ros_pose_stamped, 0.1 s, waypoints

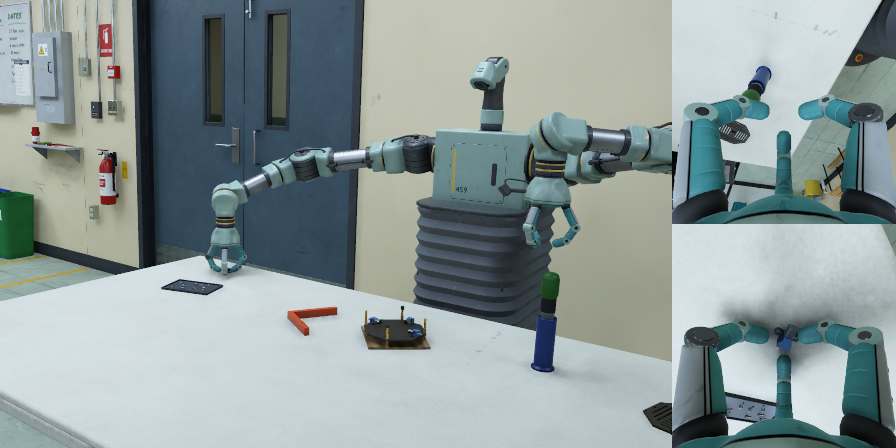R 382 -702 0, 0 1 -100, -20 98 1, 36, tips 0 -26 132, 22 12 133, -22 13 133. L 437 301 251, 0 0 -100, -68 -73 0, 36, tips 0 26 132, 23 -13 133, -22 -13 133. Base. Camera 1809 721 538, -80 -57 -18, -58 81 3
right_pose: {position: {x: 0.3816, y: -0.7023, z: 0.0003}, orientation: {x: 0.101, y: -0.995, z: -0.003, w: 0.000}}
right_gripper: {position: 0.0355}
right_thumb: {thumb_x: 0.0000, thumb_y: -0.0262, thumb_z: 0.1323}
right_index: {index_x: 0.0220, index_y: 0.0125, index_z: 0.1328}
right_middle: {middle_x: -0.0223, middle_y: 0.0129, middle_z: 0.1328}
left_pose: {position: {x: 0.4367, y: 0.3011, z: 0.2510}, orientation: {x: 0.931, y: -0.366, z: 0.001, w: 0.001}}
left_gripper: {position: 0.0359}
left_thumb: {thumb_x: 0.0000, thumb_y: 0.0260, thumb_z: 0.1322}
left_index: {index_x: 0.0227, index_y: -0.0130, index_z: 0.1328}
left_middle: {middle_x: -0.0222, middle_y: -0.0130, middle_z: 0.1327}
base: {forward: 0.0000, left: 0.0000, turn_left: 0.000}

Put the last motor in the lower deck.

right_pose: {position: {x: 0.3814, y: -0.7031, z: 0.0006}, orientation: {x: 0.101, y: -0.995, z: -0.003, w: 0.000}}
right_gripper: {position: 0.0284}
right_thumb: {thumb_x: 0.0000, thumb_y: -0.0202, thumb_z: 0.1323}
right_index: {index_x: 0.0170, index_y: 0.0105, index_z: 0.1328}
right_middle: {middle_x: -0.0173, middle_y: 0.0099, middle_z: 0.1328}
left_pose: {position: {x: 0.4366, y: 0.3012, z: 0.2510}, orientation: {x: 0.933, y: -0.359, z: 0.001, w: 0.000}}
left_gripper: {position: 0.0368}
left_thumb: {thumb_x: 0.0000, thumb_y: 0.0259, thumb_z: 0.1322}
left_index: {index_x: 0.0225, index_y: -0.0134, index_z: 0.1327}
left_middle: {middle_x: -0.0229, middle_y: -0.0131, middle_z: 0.1326}
